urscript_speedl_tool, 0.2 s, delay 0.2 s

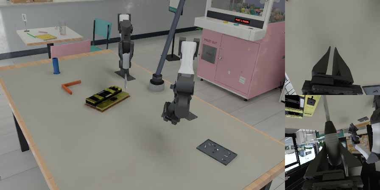R -80 507 1406, 7 50 -86, 100 2 9, 37. L 124 642 1049, -41 88 26, 91 42 1, 13. Camera 723, 1 45 89, 100 -3 0

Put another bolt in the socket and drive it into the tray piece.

speedl(in_tool([0.000, 0.000, 0.000, 0.00, 0.00, 0.00]), a=5) # right
rq_move(162) # right
speedl(in_tool([-0.128, 0.163, -0.036, -0.41, -0.24, 0.39]), a=5) # left
rq_move(212) # left
